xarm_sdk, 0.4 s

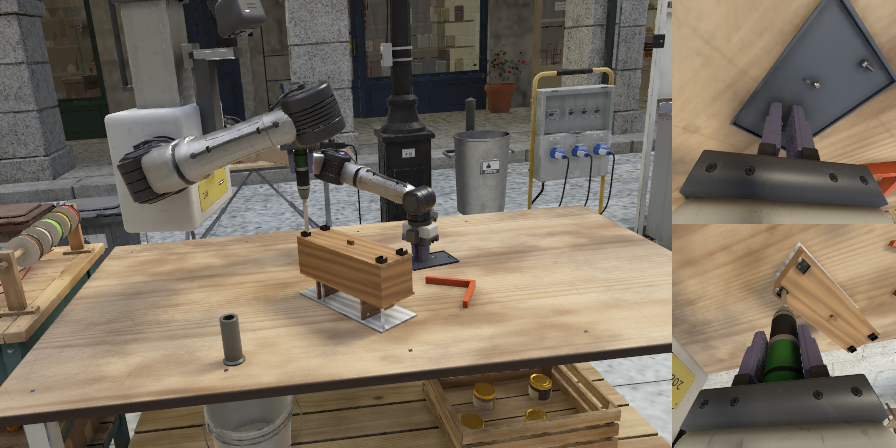R 308 42 343, 0 0 -100, 99 11 0, 33. L 603 249 19, 1 1 -100, 80 -60 0, 10. Base. Camera 564 -1317 629, -13 94 -30, 99 11 -6
right.set_servo_cartesian([307.8, 42.3, 342.6, -179.9, 0.0, 96.1])
right.set_gripper_position(300)
left.set_servo_cartesian([603.0, 249.3, 18.8, 179.9, -1.1, 53.5])
left.set_gripper_position(93)
base.move(0.0, 0.0, 0.0)

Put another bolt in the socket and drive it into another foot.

right.set_servo_cartesian([307.8, 42.3, 340.6, -179.9, -0.1, 96.1])
right.set_gripper_position(5)
left.set_servo_cartesian([603.0, 249.5, 13.3, 179.9, -1.1, 53.4])
left.set_gripper_position(3)
base.move(0.0, -0.2, 0.0)
